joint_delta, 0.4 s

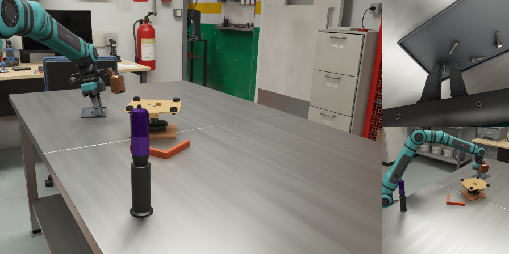R joints -51 26 85 -13 69 93, 617 624 17, 16 -12 -98, 60 80 0, 14. Base. Camera 198 -794 398, 49 82 -29, 86 -51 2

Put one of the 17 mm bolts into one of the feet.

R493494476484534529500 B500500500
